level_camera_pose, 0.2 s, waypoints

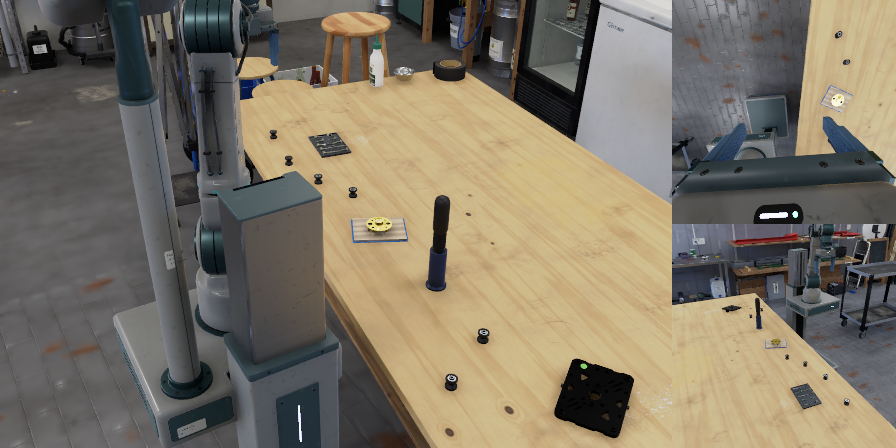R -197 539 1498, 0 100 0, 87 -1 49, 110. Base. Camera 1006, -1 54 84, 100 1 0
R451635625500600500587499549110 B500500500

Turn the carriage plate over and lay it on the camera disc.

B476500500
